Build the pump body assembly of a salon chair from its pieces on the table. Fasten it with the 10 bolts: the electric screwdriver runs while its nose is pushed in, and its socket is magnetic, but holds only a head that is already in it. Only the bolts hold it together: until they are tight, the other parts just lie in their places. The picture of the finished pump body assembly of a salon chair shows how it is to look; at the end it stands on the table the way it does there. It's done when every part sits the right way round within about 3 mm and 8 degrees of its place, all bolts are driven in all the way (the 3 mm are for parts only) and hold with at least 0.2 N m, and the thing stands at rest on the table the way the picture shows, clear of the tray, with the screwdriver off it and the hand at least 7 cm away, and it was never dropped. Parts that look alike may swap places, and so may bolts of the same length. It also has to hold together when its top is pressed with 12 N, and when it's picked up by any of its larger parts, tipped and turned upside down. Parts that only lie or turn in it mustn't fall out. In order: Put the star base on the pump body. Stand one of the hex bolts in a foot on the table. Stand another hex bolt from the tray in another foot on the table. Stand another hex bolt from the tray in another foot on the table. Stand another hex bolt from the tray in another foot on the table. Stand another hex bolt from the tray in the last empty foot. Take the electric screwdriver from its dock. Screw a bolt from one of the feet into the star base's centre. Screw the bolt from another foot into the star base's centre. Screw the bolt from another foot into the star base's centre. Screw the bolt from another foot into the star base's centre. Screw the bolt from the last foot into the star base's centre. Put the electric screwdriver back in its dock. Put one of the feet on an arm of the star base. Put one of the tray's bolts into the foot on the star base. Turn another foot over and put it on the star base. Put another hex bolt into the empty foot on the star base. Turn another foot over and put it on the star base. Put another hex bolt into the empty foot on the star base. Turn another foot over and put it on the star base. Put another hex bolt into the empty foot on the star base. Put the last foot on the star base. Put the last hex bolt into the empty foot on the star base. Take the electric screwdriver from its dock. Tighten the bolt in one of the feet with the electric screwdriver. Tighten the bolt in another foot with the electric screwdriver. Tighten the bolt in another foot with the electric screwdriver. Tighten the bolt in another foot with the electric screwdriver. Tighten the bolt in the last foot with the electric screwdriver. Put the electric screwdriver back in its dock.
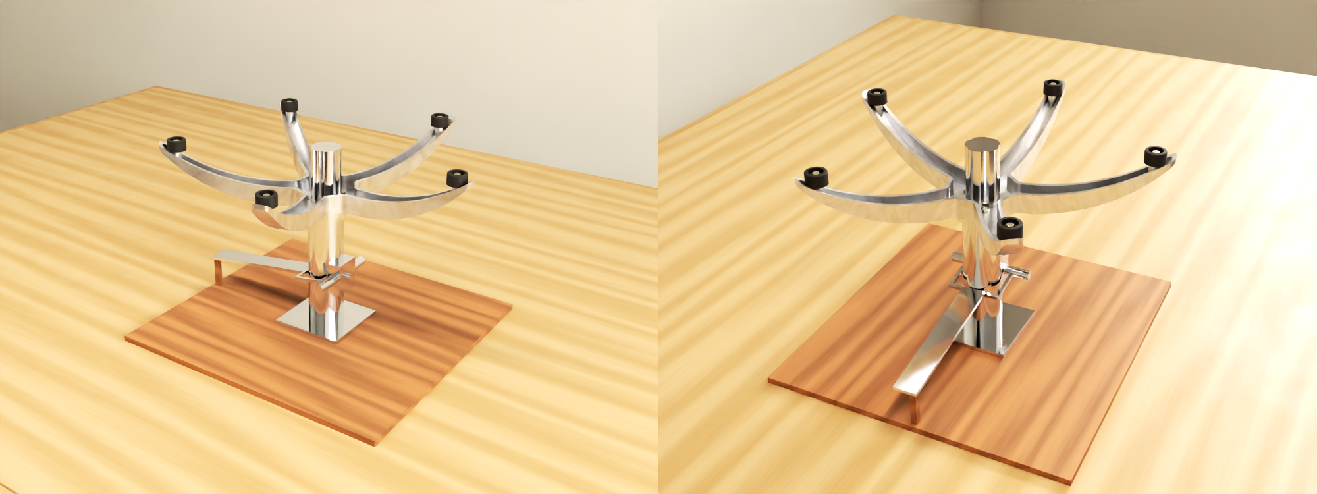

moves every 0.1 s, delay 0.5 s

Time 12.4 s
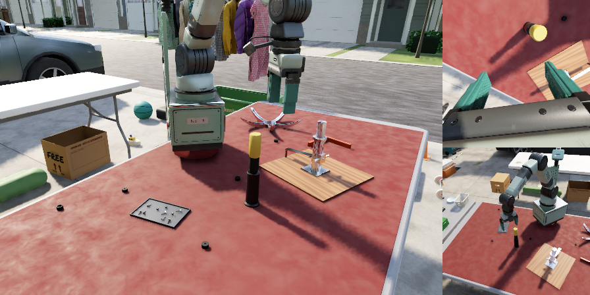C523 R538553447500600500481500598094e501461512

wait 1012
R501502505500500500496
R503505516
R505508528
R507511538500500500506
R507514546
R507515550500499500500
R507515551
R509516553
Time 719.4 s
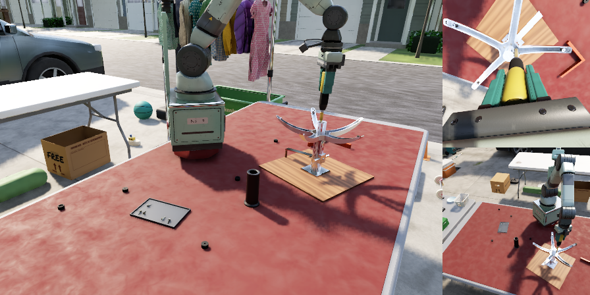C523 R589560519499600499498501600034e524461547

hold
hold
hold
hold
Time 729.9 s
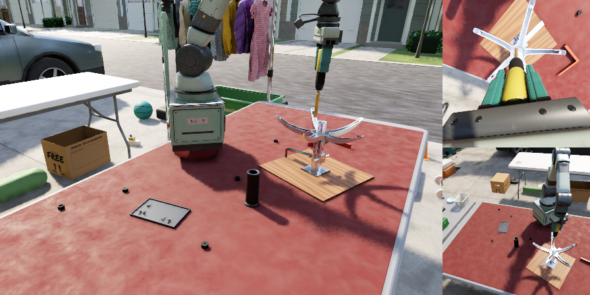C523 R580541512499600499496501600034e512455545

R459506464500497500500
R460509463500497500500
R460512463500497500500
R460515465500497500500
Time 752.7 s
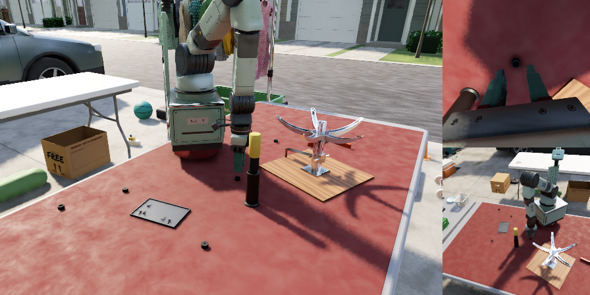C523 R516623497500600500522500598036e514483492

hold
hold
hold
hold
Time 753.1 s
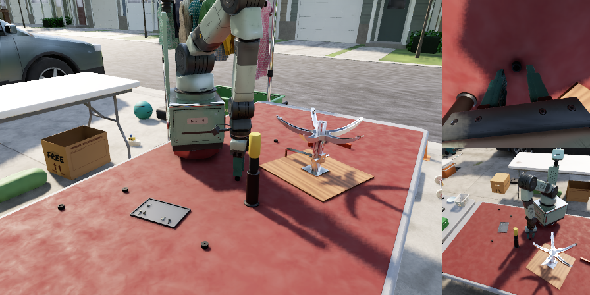C523 R516627497500600500522500598036e514487490

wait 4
R500501500500500500491
R500503500
R501506500
R501508500
R501508499
R500508499
R500508500
R500507501
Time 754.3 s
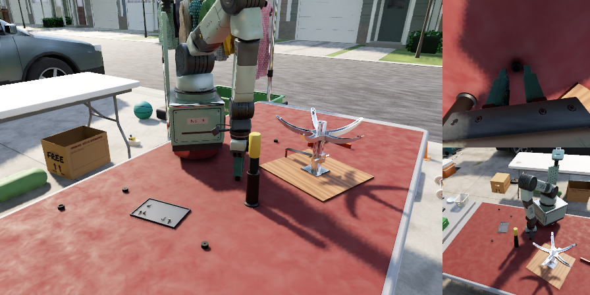C523 R516627497500600500522500598027e514487489

R500505500
R500503499
R500502500
hold
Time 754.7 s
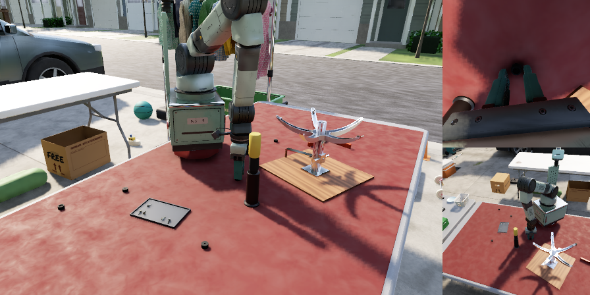C523 R516630497500600500522500598027e515491487

hold
hold
hold
hold
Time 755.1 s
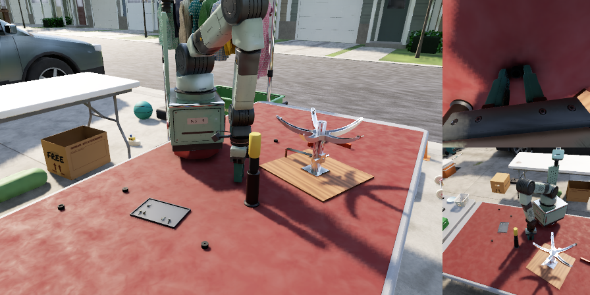C523 R516633497500600500522500598027e515493486

hold
hold
hold
R500500500500500500496
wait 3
R500500500500500500496
hold
R500500500500500500496
hold
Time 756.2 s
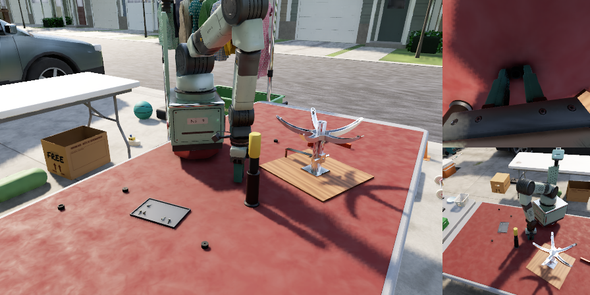C523 R516633497500600500522500598023e515493486

hold
hold
R500500500500500500496
hold
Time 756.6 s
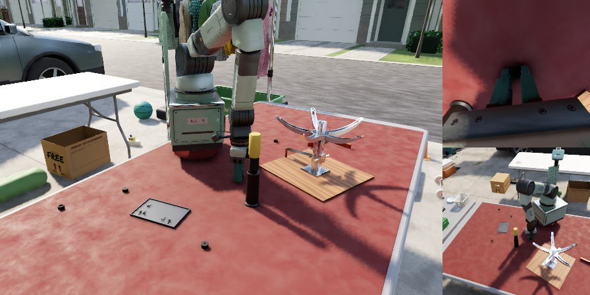C523 R516633497500600500522500598018e515493486

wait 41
R500497500
R499492500
R501485500500499500500
R505478499500497500500
R510471498500494500500
R515465497500491500500
R521461497500487500500
R526460496500484500500
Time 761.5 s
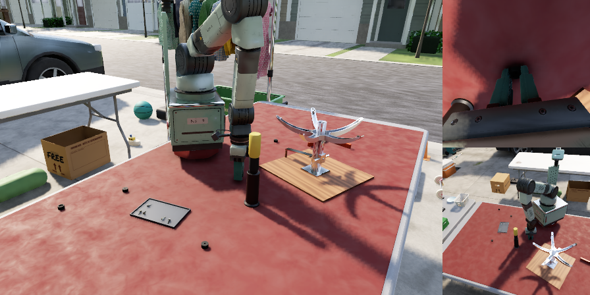C523 R516631497500600499522500598018e515492486

R527461496500483500500
R528462495500482500500e505476543
R529465494500482501500
R530468494500482501500
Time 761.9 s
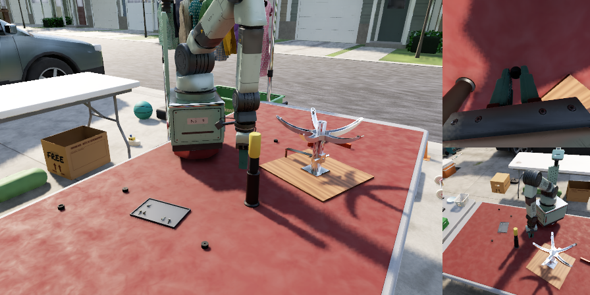C523 R521618496500600499512501599018e516480497

R529471494500482500500
R530473494500481500500
R531475495500481500500
R532476495500481500500
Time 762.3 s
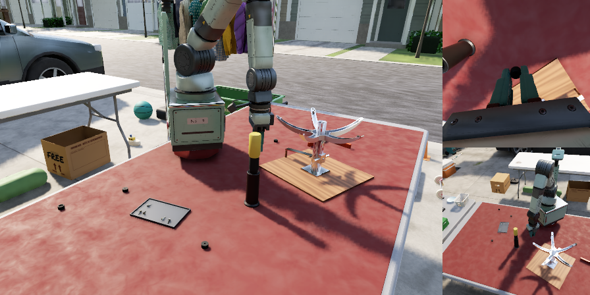C523 R532602495500600499486501599018e518467516

R530478495501482500500
R530479494500481500500
R528481495500482500500
R527485495500483499500
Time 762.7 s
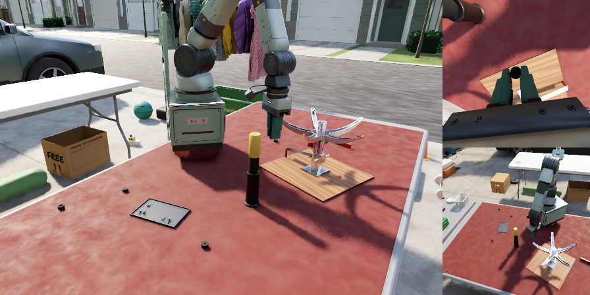C523 R545590492500600499460501592018e518462526

R522492496500486499500
R517498497500489500500
R511505498500493500500
R506509499
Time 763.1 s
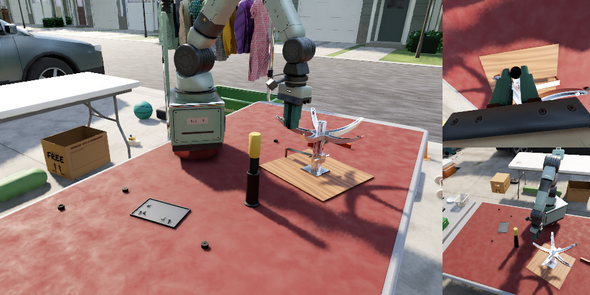C523 R557580490500600499437500578018e517461528

R502509500
R501507500
R500504500
hold
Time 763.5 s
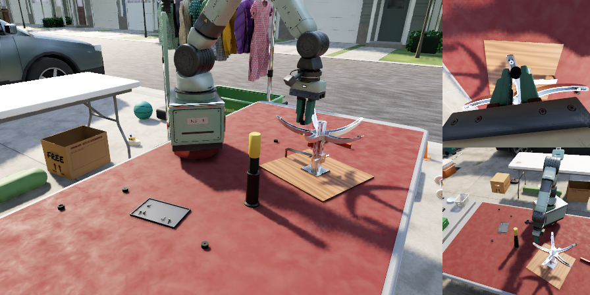C523 R566578489500600499424500565018e519463527

hold
hold
hold
hold
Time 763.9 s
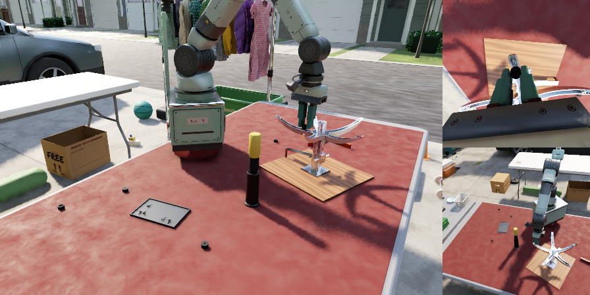C523 R567581489500600499423500564018e522465526

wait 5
R500501500500499500500
hold
hold
hold
R499501499
R499502498
R498503497
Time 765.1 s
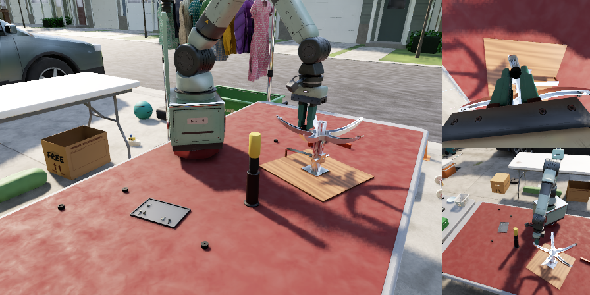C523 R567581489500600499423501563018e522465526

R499503497
R498504497
R499504498
R499504498
R499503499
R499502499
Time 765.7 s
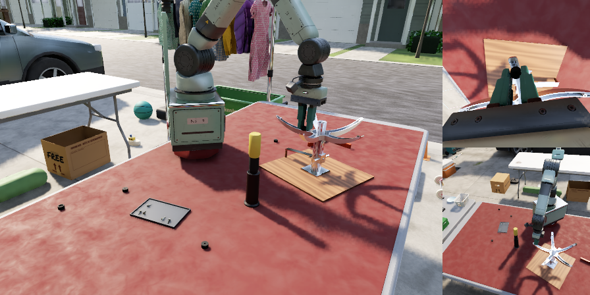C523 R566582488500600499423501563018e522465525

hold
R501500500500501500500
R501500500
R500500500500500500500
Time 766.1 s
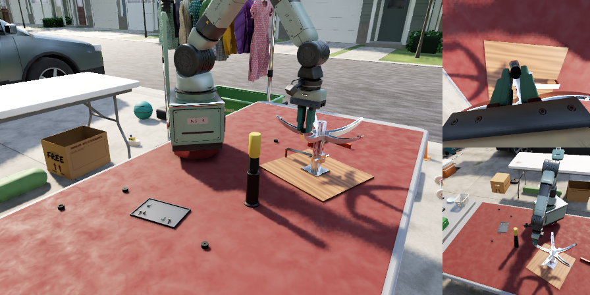C523 R566584487500600499423500563018e522466524

hold
hold
hold
hold
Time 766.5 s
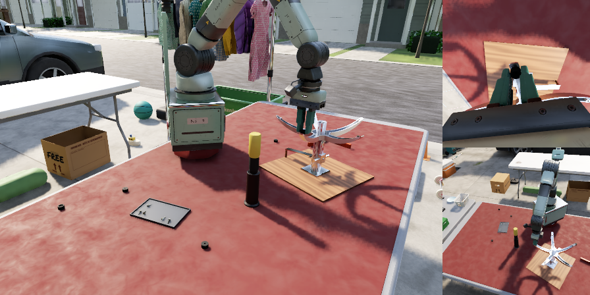C523 R566584487500600499423501564018e523466524

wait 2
R500501500
R500502500
R500503500
R500503500
R499503500
R500500500
hold
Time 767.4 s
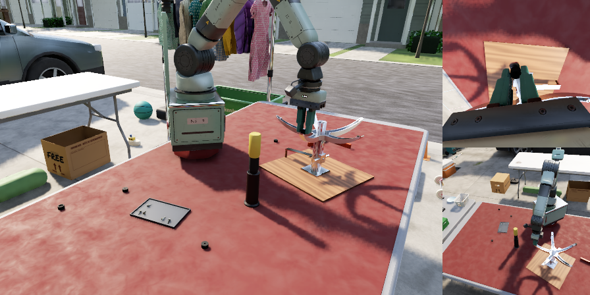C523 R566584487500600499423500564018e523466524

hold
hold
hold
hold
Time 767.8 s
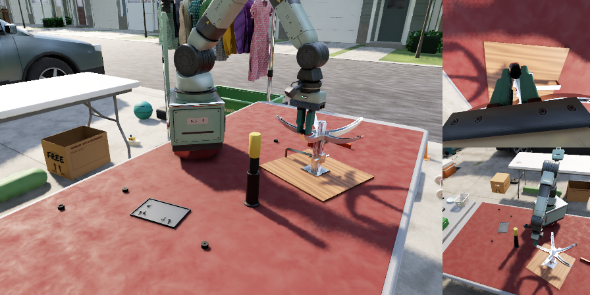C523 R566585487500600499423501564018e523467523

hold
R500500500500500500514
R500500499500500500508
hold
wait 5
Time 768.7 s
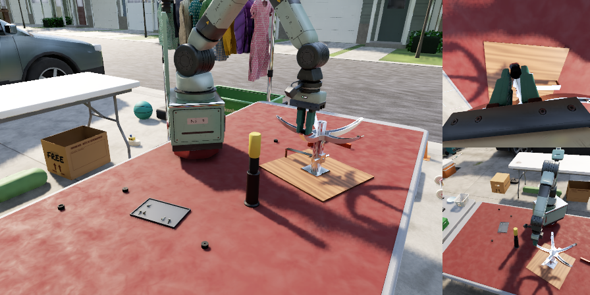C523 R566585487500600499423500564025e523467523

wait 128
R500497501
R500493501
R499489499
R497487495499500500508
R491486487498500500500
R485486479497500500500
R479487471497500500500
R474489465496499500500
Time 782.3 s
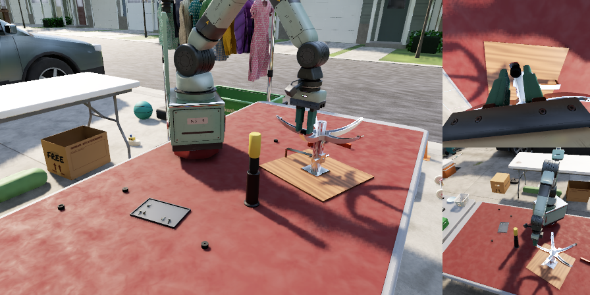C523 R566584487500600499423501564026e522466524

R468489461495499500500
R464488460494499501500
R463489463494499501500
R463490465494498501500
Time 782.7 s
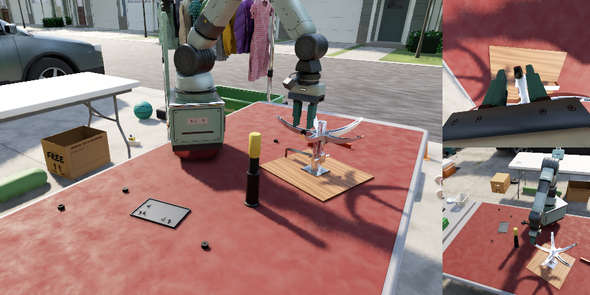C523 R562578482500600497423502564034e518464524

R459491466494499502500
R456492469495499503500
R455494473495498503500
R453496474495498503500
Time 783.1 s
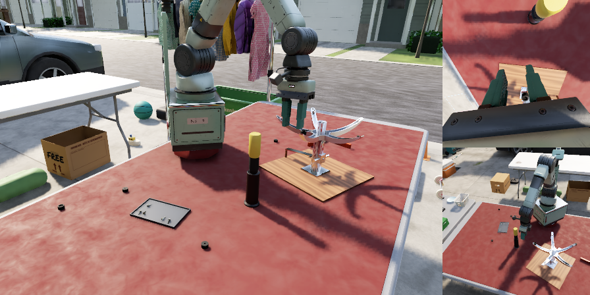C523 R550573466500600490422506562034e512462521

R452501477495498503500
R451507479495498504500
R451512481495498504500
R453516484496498504500
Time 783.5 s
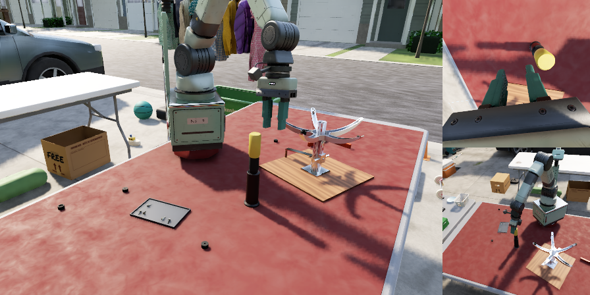C523 R534569452498598483421509560034e505460518

R454519487496498504500
R455521489496498504500
R456526491497497504500
R458530494497498504500
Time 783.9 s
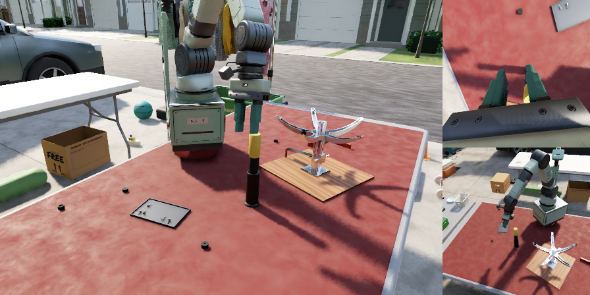C523 R514569442494597475418510557034e499459515

R460534497497498505500
R461536499498498505500
R463538500498498504500
R464539501498498503500
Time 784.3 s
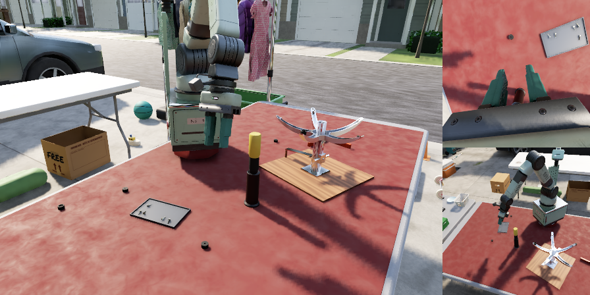C523 R495577436490595470416508554034e495462509

R468541502498498503500
R472542503499498504500
R476542504499499503500e502535471
R482539502499499502500
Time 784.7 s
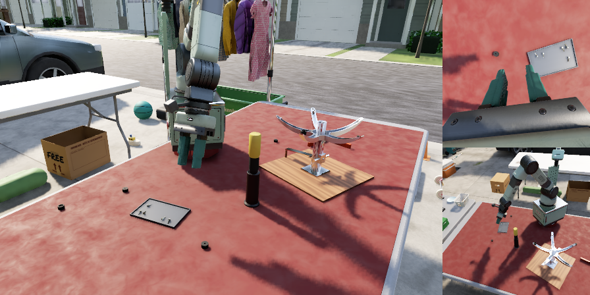C523 R478591434485593466414505551034e493468498

R487533501499500502500
R493527501
R497519501e501517490
R499512500
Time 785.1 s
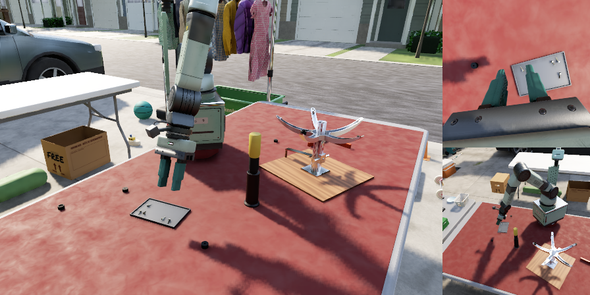C523 R464608434482591464412502548034e492480486

hold
R501502500
hold
hold
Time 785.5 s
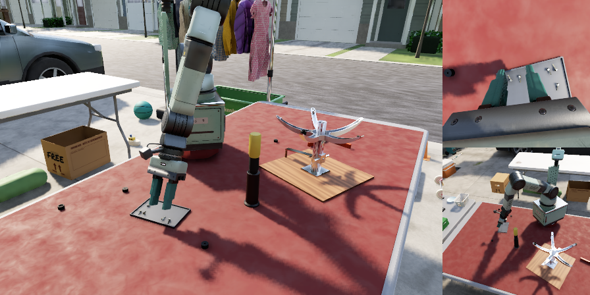C523 R459622435480591463412500548034e493493477

hold
hold
hold
hold
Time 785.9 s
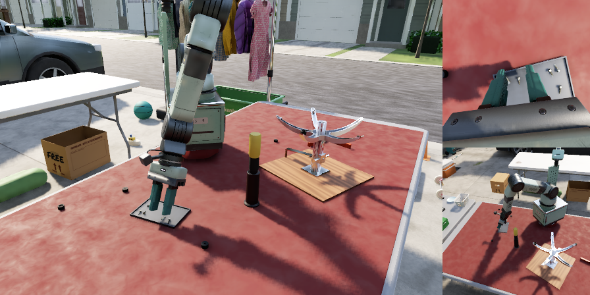C523 R458625435480591463412500548034e493496476

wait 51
R500501500500500500496
R500502500
R500503500
R499504499500501500506
R499505499500502500506
R499506500500502500506
R499506500500501500506
R499506499500500500506
R500505499500500500506
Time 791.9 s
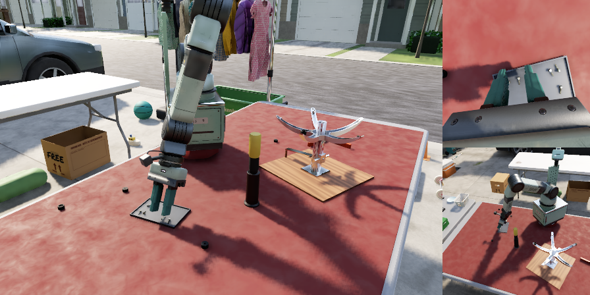C523 R458626435480591463412500548030e493496475

R500504500500500500506
R500504500500500500506
R500505500500500500506
R500505500500500500506
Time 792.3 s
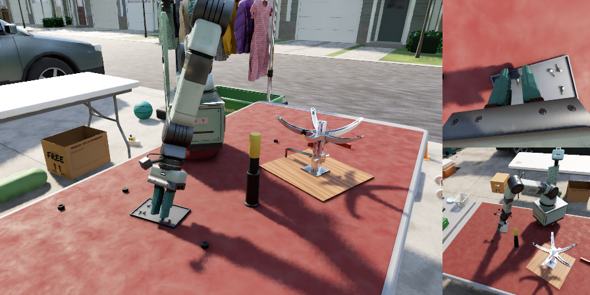C523 R458628435479591463413500550022e494499474

R500504501
R500503500
R500500500
hold
